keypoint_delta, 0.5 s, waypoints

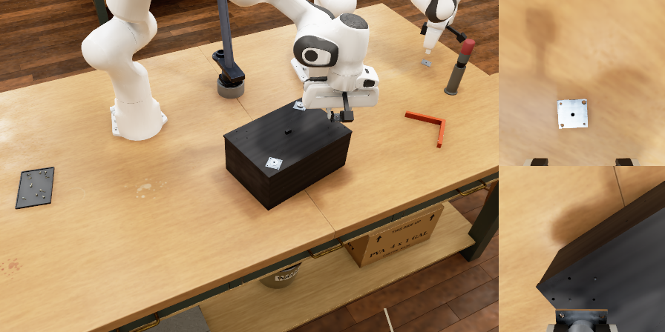R 247 797 994, 0 100 0, -100 0 -6, 20. L 704 916 1560, -3 100 -1, -50 -3 -86, 50. Camera 998, 0 71 70, 100 0 0

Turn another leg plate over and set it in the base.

R500500500495500500506500500 L500530505509501502505497504
